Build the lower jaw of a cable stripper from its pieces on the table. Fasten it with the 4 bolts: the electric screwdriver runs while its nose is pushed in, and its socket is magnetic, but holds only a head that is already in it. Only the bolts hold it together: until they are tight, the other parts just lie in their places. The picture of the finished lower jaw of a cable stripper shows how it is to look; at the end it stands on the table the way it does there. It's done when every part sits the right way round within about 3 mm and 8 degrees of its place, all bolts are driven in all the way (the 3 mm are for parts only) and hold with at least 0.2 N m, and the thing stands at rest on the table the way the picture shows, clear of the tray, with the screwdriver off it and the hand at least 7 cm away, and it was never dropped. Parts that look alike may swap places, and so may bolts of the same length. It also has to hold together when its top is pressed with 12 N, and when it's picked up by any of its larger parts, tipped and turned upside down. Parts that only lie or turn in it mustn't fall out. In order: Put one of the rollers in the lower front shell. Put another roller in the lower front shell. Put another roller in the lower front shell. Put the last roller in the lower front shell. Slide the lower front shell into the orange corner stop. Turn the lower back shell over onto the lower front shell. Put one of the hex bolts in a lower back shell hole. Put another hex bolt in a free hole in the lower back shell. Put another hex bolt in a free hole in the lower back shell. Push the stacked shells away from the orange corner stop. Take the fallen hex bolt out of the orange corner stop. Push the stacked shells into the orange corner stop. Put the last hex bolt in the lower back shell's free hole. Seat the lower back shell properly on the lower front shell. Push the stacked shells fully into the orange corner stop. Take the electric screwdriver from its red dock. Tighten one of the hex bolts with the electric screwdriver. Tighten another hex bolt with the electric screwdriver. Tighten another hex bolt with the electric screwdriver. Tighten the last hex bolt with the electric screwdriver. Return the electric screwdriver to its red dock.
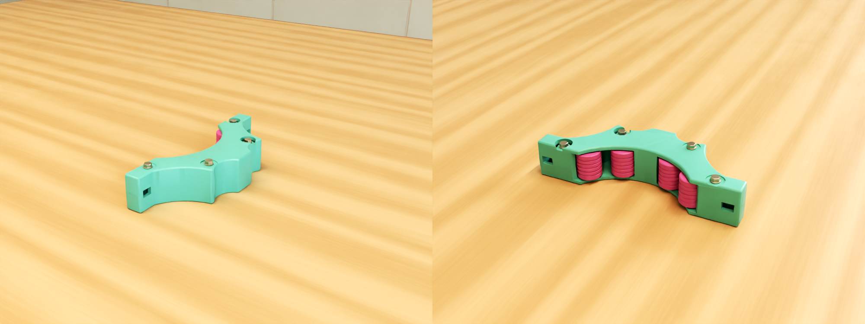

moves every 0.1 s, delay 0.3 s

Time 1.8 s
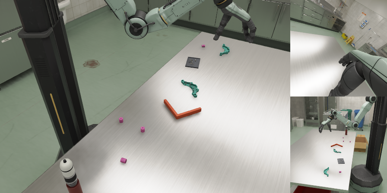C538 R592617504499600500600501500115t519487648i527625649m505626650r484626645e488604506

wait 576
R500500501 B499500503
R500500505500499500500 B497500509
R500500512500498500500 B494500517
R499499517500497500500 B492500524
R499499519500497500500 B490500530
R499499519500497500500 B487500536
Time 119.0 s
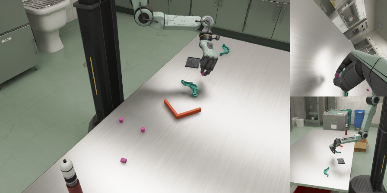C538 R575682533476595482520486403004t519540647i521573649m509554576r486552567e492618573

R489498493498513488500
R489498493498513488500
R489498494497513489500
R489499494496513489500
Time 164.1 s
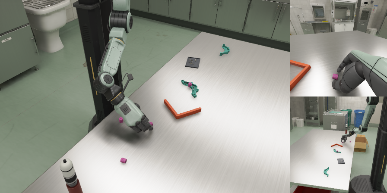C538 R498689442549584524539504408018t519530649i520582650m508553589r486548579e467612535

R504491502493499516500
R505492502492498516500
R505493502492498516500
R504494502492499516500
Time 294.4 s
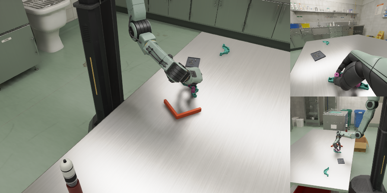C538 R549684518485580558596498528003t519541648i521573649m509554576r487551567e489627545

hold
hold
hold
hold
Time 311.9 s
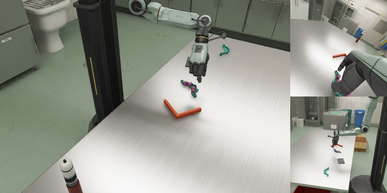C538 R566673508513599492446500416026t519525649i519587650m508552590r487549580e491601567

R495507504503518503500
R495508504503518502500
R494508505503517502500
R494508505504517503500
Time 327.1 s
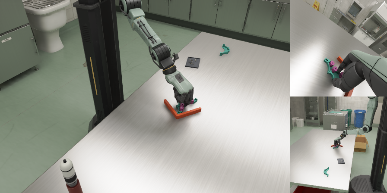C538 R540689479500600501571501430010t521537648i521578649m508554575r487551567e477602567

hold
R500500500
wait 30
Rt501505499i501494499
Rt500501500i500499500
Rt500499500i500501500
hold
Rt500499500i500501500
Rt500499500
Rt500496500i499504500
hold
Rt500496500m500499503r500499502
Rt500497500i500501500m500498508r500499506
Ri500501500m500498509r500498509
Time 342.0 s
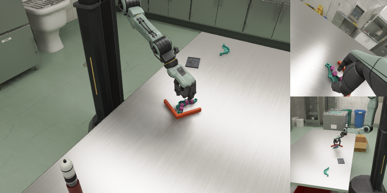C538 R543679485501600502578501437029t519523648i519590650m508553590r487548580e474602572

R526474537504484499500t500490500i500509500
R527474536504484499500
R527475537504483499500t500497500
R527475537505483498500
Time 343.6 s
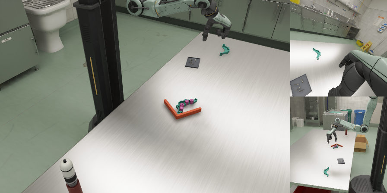C538 R587635551492598519596502529056t519504648i520608650m507553590r487548580e492600564

R527475537504485501500
R524477534503486501500
R520481528502489501500
R515486520502492501500
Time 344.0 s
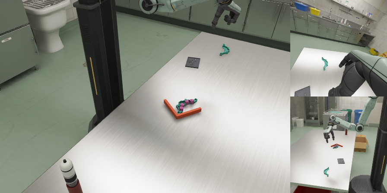C538 R597625565485597521587502549056t519504648i520608650m507553590r487548580e505597562

R509492511502495501500
R504497504
hold
hold
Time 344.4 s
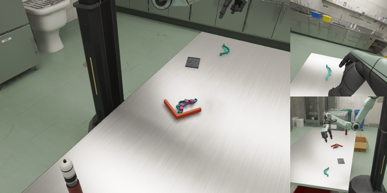C538 R606616578479596521576503565056t519504648i520608650m507553590r487548580e520590562

hold
hold
hold
R500502500
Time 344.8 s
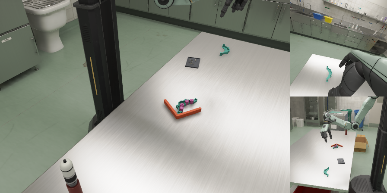C538 R607616579479595522576502565056t519504648i520608650m507553590r487548580e520590562

R500505500e500506500
R500509500e500511500
R500513500e500515500
R500517500e500518500
R500521500e500522500
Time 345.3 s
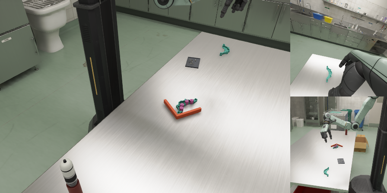C538 R607618579479595522576502565056t519504648i520608650m507553590r487548580e520593562

R500524500e500525500
R500528500e500529500
R500531500e500533500
R500532500e501538500
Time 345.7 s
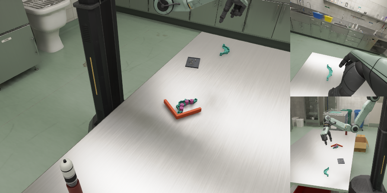C538 R607626579479595522576502565056t519504648i520608650m507553590r487548580e520602562

R500534500e502543499
R500536500e503549499
R500537500e505555499
R500537500e507561498
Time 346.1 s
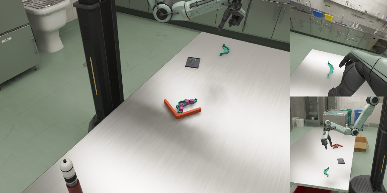C538 R607640579479595522576502565056t519504648i520608650m507553590r487548580e519612562

R500537500e508566498
R500535500e510571498
R501534499e512575497
R501533499e513579497
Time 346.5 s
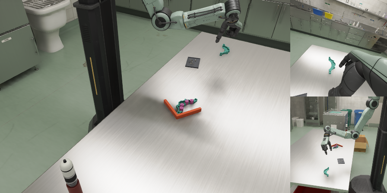C538 R607657579479595522576502565056t519504648i520608650m507553590r487548580e517623563

R501530500e514582497
R500527500e515583497
R500525500e515583496
R501521500e516581496
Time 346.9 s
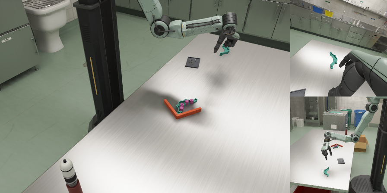C538 R607672579480595522576502565056t519504648i520608650m507553590r487548580e516634563

R501517500e516578496
R501513500e516573496
R501509500e516566496
R501504500e515557496
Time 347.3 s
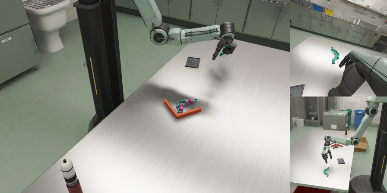C538 R607683579480595522576501565056t519504648i520608650m507553590r487548580e516644563

Re514548496
Re512539497
Re510530497
Re507521498
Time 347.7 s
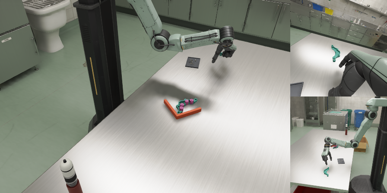C538 R607686579480595522576502565056t519504648i520608650m507553590r487548580e517653562

hold
R500500500500500500500
R501500501
R503499505500498500500
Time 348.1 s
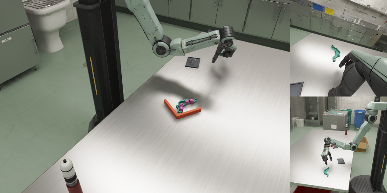C538 R607686579479595522576502565056t519504648i520608650m507553590r487548580e520660562

R508495511501495501500
R516492521501491501500
R523490530502488502500
R527490536502485502500
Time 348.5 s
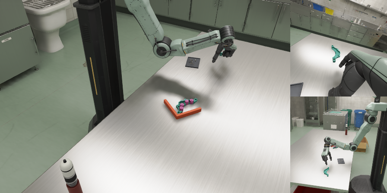C538 R607685580479595521575502566056t519504648i520608650m507553590r487548580e521660562

R527492538502485502500
R524496534502486502500
R521500528501488501500
R520502525501490500500
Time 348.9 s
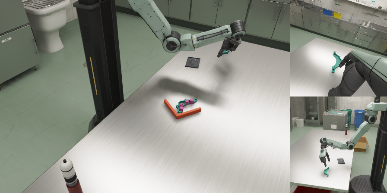C538 R618681594471594519560502580056t519504648i520608650m507553590r487548580e539647566

R517505523501491500500
R513507520501492501500
R510508515501494500500
R506507508
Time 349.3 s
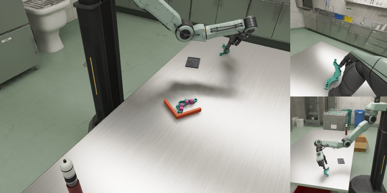C538 R627681607466593515544502590056t519504648i520608650m507553590r487548580e553633571

R503505502500499499500
R501502500
hold
hold
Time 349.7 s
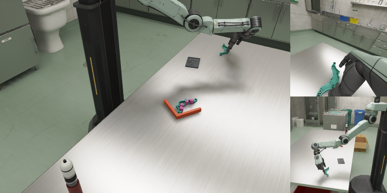C538 R630684612464592513537501593056t519504648i520608650m507553590r487548580e559625574

hold
R500500500
hold
hold
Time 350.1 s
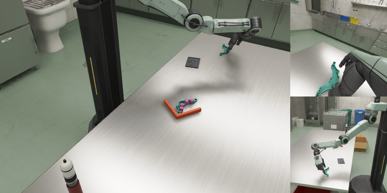C538 R630685612464592513536501593056t519504648i520608650m507553590r487548580e559625574

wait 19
R500502500
R500505500
R500508500
R500510500499500501500
R500509500
R500506500
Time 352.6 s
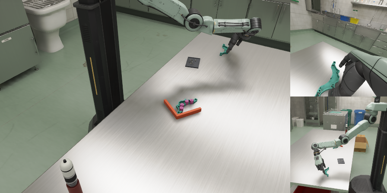C538 R630686612464592513536501593056t519504648i520608650m507553590r487548580e559625574

R500503500
hold
hold
Rt500503500i500498500
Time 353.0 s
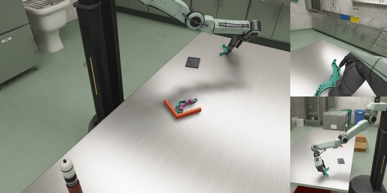C538 R630689612463592512536503593056t519504648i520608650m507553590r487548580e561623574

hold
Rt500507500i500494500m501500497r500500498
Rt500508500i500493500m501500496r500500496
Rt500501500i500499500m500500501r500500501
Rt500499500i500499500
Rt500501500
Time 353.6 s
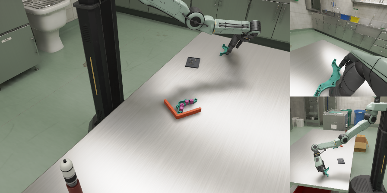C538 R630690612463592512536502593047t519511648i520602650m508553587r487548577e561623574

Rt500506500i500494500m500500499r500500499
Rt500508500i500493500m500500496r500500496
Ri501493500
Rt501507500i501493500m500500496r500500496
Rm500500496r500500497
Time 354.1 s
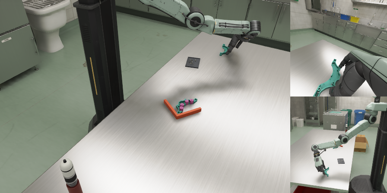C538 R630690612463592512536502593046t519512649i519601650m508553589r487548579e561623574

Ri500493500m500500496r500500497
Rt500507500m500500496r500501497
Rm500500496r500501497
hold
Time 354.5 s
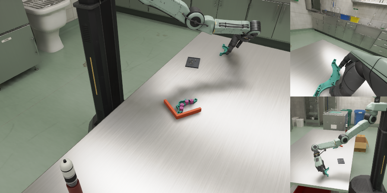C538 R630690612463592512536502593045t520512649i520600650m508553583r487548574e561623574

Rm500501498r500501498
hold
Rr500501499
hold
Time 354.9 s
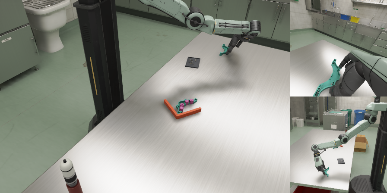C538 R630690612463592512536502593045t519512649i519600650m508553578r487550570e561623574

hold
R500499500
R500496500i501493500
R499491499500501499500
R498486499499501498500
R497486499498501496500
R496488499498502494500
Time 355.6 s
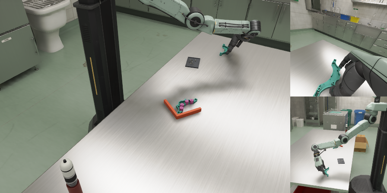C538 R630688612463592512537502593045t519512649i519600650m508554578r487551569e559625574

R494490499497503492500
R493492498496503490500
R491494497495504489500
R490495497494504489500
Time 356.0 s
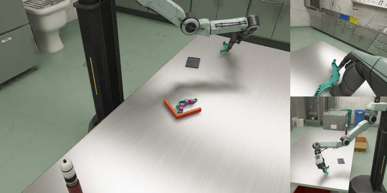C538 R629683611471595510540502592045t519512649i520600650m508554578r487551569e551636574

R490494498493504487500
R490494498492505486500
R489495497492505486500
R489495497492505486500
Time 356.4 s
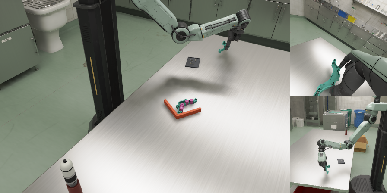C538 R626680610489599503545502589045t519512649i520600650m508554578r487551569e539648576

R490497497491506486500
R490498497491505486500
R489498498491505486500
R489498498490505486500
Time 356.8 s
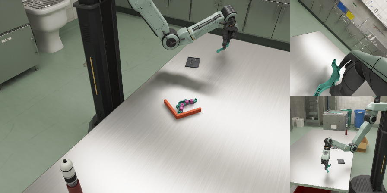C538 R623677608512599491553501585045t519512649i520600650m508554578r487551569e525658578

R489498498489505487500
R490499498489506487500
R490500499489506487500
R490500498489505487500
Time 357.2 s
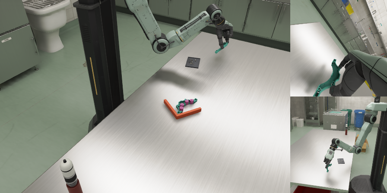C538 R619676606531592476560501580045t519512649i520600650m508554578r487551569e511664580

R490501498489505487500
R490502498489505487500
R490503498488505488500
R491503498488506488500
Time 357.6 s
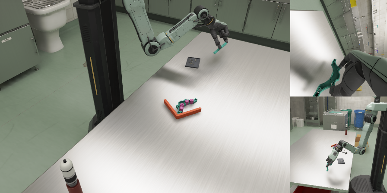C538 R615676605545579458567500574045t519512649i520600650m508554578r487551569e498668581

R491504497487506488500
R492506497487505489500
R493507498489504490500
R494507498491504491500
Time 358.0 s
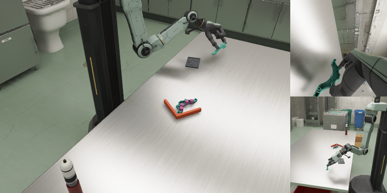C538 R611676603554560441574500568045t519512649i520600650m508554578r487551569e487670580

R496508499493503494500
R498508500495501497500
R499508499
R499505499
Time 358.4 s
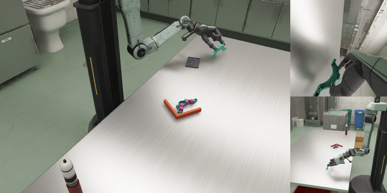C538 R609678601557542430578499563045t519512649i520600650m508554578r487551569e482671578

hold
R500500500
hold
hold
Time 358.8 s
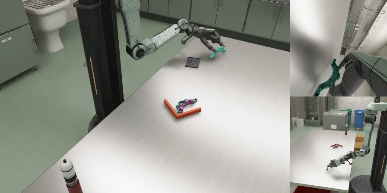C538 R608681601558539428578500562045t519512649i520600650m508554578r487551569e481671578

R500500500
R500500500500500499500
hold
hold
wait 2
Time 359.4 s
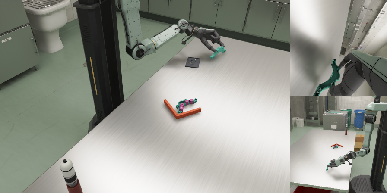C538 R608681601558539428578499562045t519513649i520600650m508554578r487551569e481671577

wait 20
R500502501
R500504501499501500500
R500504501
R500504500499500499500
R500504499
hold
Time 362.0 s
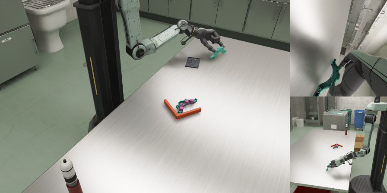C538 R608682601557538427579500562045t519513649i520600650m508554578r487551569e481671578

R500501500
hold
R500500500
Rt501507500
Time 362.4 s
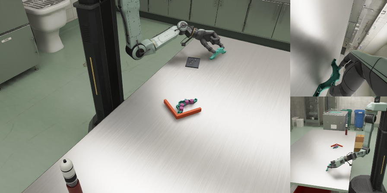C538 R608683601558537427579499562045t519513649i520600650m508554578r487551569e481671577

hold
Rt501505500i500495500
Rt500502500i500498500
Rt500499500i500501500
hold
Rt500499500i500501500
Rt500499500i500501500
Rt500497500i500503500
Rt500493500i500506500m500499503r500499503
Ri500504500m500499507r500499506
Rt501497500i500502500m500500507r500499507
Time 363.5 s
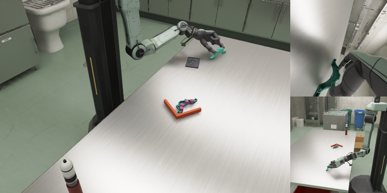C538 R608683601558537427578500562049t519510649i519603650m508554578r487551569e481671577

Rm500500507r500499506
Rm500500505r500499504
hold
Rr500500501
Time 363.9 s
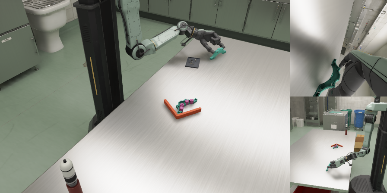C538 R608683601558537427578499562056t519505649i519607650m508553586r487549577e481671577

Rr500500501
hold
hold
hold
hold
hold
Rm500500501
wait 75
R500499500
R500497500501500501500
R500493499502500502500
R501489498505500504500
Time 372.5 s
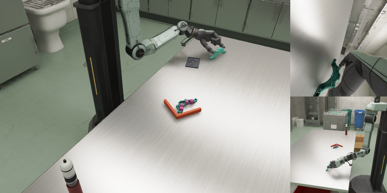C538 R608683601558537427578500562056t520505649i519607650m508553590r487548580e481671577

R502486498508500506500
R502485497511500509500
R502487497513500511500
R502489497514500511500
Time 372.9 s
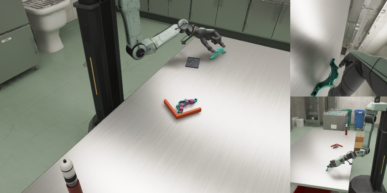C538 R609680601556544430578500562056t520505649i519607650m508553590r487548580e483671578

R502492498514500511500
R502494498514500511500
R502495497514500512500
R503496496515500512500
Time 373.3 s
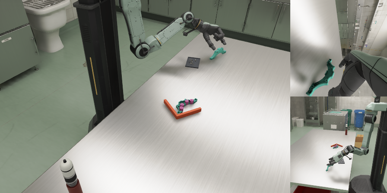C538 R609675600548565441578500562056t520505649i519607650m508553590r487548580e490670580

R503495497515501511500
R503496497514501511500
R503497497514500512500
R503497496514500512500
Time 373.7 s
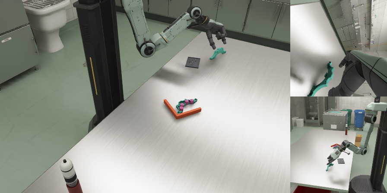C538 R609674600535583457578500563056t520505649i519607650m508553590r487548580e499668580

R503497496514500512500
R503498496515500511500
R502499496514500511500
R502500497514500512500
